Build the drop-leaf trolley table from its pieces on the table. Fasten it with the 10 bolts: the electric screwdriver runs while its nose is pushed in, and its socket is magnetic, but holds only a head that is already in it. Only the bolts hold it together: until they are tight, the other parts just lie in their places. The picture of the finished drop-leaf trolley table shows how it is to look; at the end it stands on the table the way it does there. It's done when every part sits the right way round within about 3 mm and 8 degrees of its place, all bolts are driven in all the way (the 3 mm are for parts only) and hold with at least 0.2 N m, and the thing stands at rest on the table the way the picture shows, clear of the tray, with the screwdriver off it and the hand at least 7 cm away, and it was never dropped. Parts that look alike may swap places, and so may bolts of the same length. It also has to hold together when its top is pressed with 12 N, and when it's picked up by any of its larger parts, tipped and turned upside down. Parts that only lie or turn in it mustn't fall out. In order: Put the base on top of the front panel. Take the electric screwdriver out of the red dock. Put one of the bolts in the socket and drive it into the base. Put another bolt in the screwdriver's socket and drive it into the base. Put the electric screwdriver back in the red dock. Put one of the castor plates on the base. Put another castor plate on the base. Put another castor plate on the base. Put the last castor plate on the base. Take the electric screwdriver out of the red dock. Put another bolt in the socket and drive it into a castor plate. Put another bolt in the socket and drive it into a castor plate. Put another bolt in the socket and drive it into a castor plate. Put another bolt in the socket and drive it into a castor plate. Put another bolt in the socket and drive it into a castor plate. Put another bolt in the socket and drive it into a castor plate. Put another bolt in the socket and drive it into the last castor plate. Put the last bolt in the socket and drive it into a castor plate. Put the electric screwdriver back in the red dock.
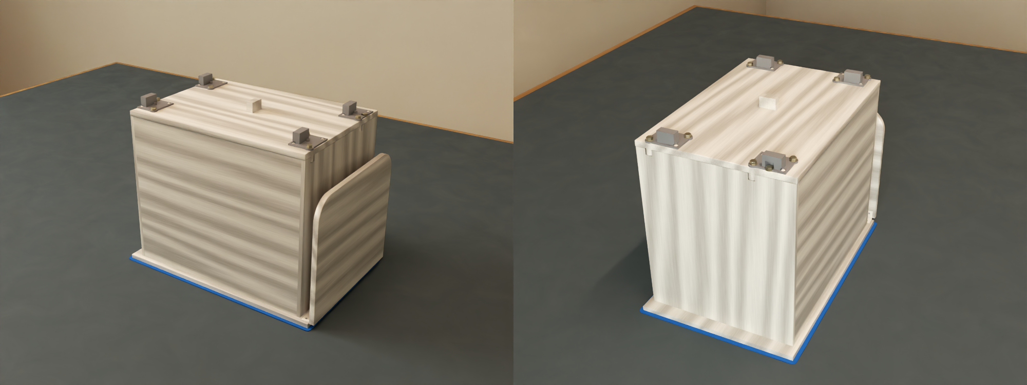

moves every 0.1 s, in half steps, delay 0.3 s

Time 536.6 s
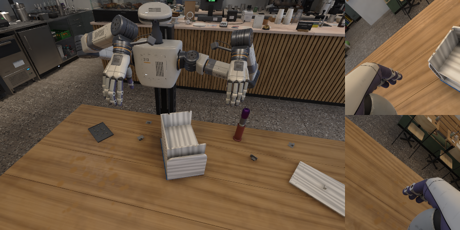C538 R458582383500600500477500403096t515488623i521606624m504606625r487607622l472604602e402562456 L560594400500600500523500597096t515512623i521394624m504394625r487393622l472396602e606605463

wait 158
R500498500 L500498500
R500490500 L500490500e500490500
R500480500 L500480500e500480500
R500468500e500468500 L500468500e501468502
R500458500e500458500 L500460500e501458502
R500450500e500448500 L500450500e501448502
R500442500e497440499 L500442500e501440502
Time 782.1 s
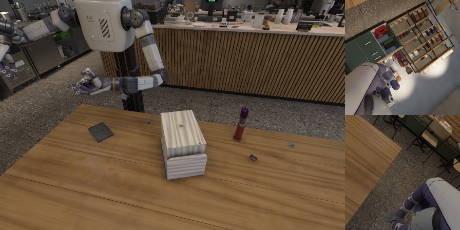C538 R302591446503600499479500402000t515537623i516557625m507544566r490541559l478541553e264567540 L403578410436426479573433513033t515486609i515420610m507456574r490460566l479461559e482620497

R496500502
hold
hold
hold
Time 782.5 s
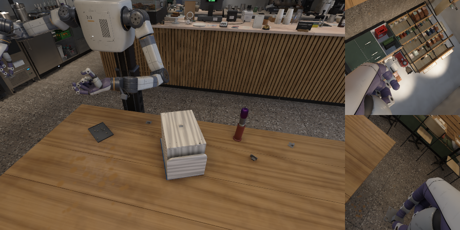C538 R297591449500600500478500402000t515537623i516557625m507544566r490541559l478541553e263565544 L403578410436426478573433513033t515486609i515420610m507456574r490460566l479461559e482620497

B500504500
B500513500
B500524500
B500535500
B501545500
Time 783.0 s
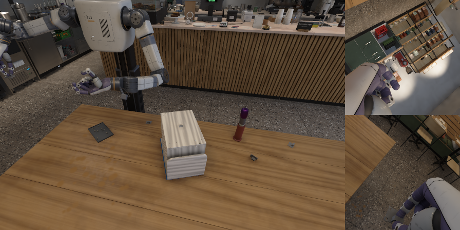C538 R298591449501600500478500402000t515537623i516557625m507544566r490541559l478541553e265565543 L404578409436426479573433513033t515486609i515420610m507456574r490460566l479461559e484620497

B501552500
B500558500
B500562500
B501565500
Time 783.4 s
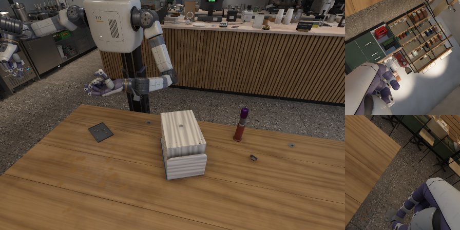C538 R317591444500600500478500402000t515537623i516557625m507544566r490541559l478541553e283565539 L423578405436426478573433513033t515486609i515420610m507456574r490460566l479461559e502620493

B501566501
B500565501
B501561500
B501558500
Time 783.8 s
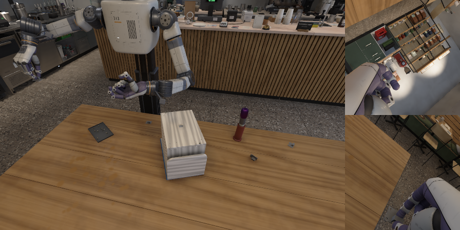C538 R345591438500600500478500402000t515537623i516557625m507544566r490541559l478541553e311565532 L451578398436426478573433513033t515486609i515420610m507456574r490460566l479461559e530620486

B500551500
B501543500
B501534500
B500524500
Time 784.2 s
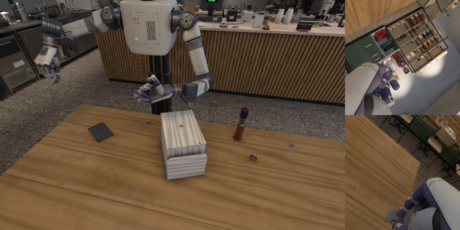C538 R370590432500600500478500402000t515537623i516557625m507544566r490541559l478541553e336565526 L477578392436426478573433513033t515486609i515420610m507456574r490460566l479461559e555620480

R494502502 B500513500
hold
hold
hold
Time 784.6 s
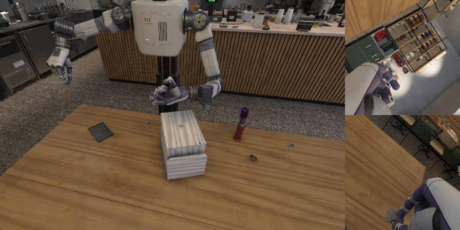C538 R382590429500600500478500402000t515537623i516557625m507544566r490541559l478541553e347565523 L488578390436426478573433513033t515486609i515420610m507456574r490460566l479461559e566620478

hold
hold
hold
hold
